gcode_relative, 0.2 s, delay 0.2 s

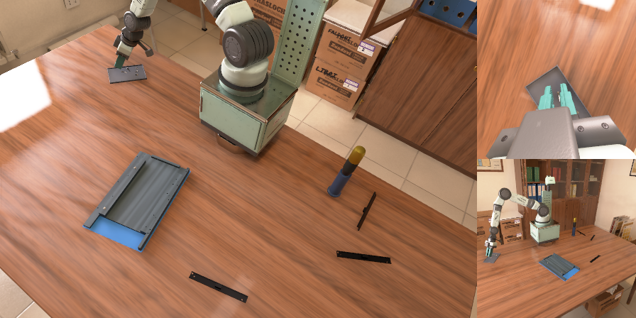R 46 -582 808, 22 -36 -91, -85 -52 0, 17. Camera 781 397 1703, -56 -28 -78, -57 81 12

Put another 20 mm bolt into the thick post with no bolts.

G91 G1 X0.0 Y0.0 Z-8.1 A0.0 B0.0 C0.0 S14.2
